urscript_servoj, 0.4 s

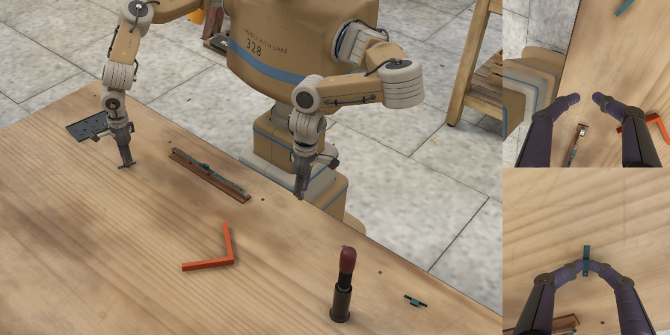R joints 97 12 -123 59 -64 20 -109, 500 -233 18, 0 0 -100, -36 -93 0, 3, tips 0 -11 146, 0 9 146. L joints 120 46 -120 123 -71 12 5, 331 302 110, -3 -2 -100, 93 36 -3, 17, tips 0 17 146, 0 -17 146. Torso joints 432. Base. Camera 1225 938 1178, -55 -50 -67, -66 75 -1
servoj([1.6958, 0.2095, -2.1480, 1.0258, -1.1150, 0.3498, -1.8959]) # right
rq_move(249) # right
set_thumb([0.000, -0.011, 0.146]) # right
set_index([0.000, 0.009, 0.146]) # right
servoj([2.0859, 0.8046, -2.0914, 2.1482, -1.2468, 0.2077, 0.0931]) # left
rq_move(220) # left
set_thumb([0.000, 0.017, 0.146]) # left
set_index([0.000, -0.017, 0.146]) # left
set_torso([0.432])
set_base([0.000, 0.000, 0.0000])

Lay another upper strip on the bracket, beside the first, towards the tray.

servoj([1.7218, 0.2180, -2.1400, 1.0463, -1.1344, 0.3565, -1.8930]) # right
rq_move(255) # right
set_thumb([0.000, -0.002, 0.142]) # right
set_index([0.000, -0.003, 0.141]) # right
rq_move(219) # left
set_thumb([0.000, 0.018, 0.146]) # left
set_index([0.000, -0.018, 0.147]) # left
set_base([0.000, 0.000, 0.0002])
